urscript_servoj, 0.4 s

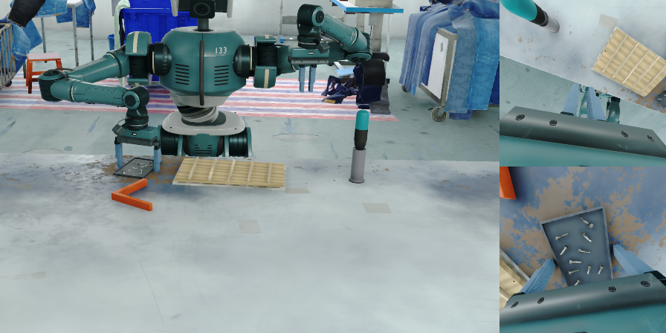R joints 77 48 -83 116 -99 91 85, 401 -180 12, 0 0 -100, -31 -95 0, 110. L joints 123 65 -92 107 -68 113 55, 378 316 257, 0 0 -100, 15 -99 0, 16. Torso joints 250. Base. Camera 2244 73 705, -94 4 -35, 3 100 3
servoj([1.3470, 0.8454, -1.4548, 2.0205, -1.7236, 1.5894, 1.4899]) # right
rq_move(0) # right
servoj([2.1403, 1.1366, -1.5979, 1.8697, -1.1810, 1.9635, 0.9566]) # left
rq_move(218) # left
set_torso([0.250])
set_base([0.000, 0.000, 0.0000])

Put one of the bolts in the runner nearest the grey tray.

servoj([1.3722, 0.8476, -1.4290, 2.0276, -1.6860, 1.6182, 1.5270]) # right
rq_move(33) # right
